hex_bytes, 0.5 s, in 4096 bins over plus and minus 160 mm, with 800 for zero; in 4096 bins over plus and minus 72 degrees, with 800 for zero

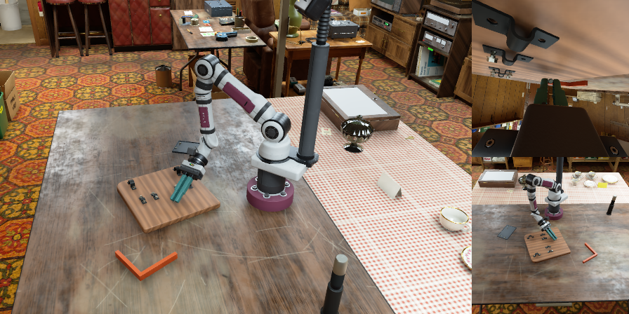R -179 888 1163, -43 51 -74, 87 0 -50, 8. Camera 932, 2 52 85, 100 -3 0

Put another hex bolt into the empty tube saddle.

7D37FF7E38028067FFFEF
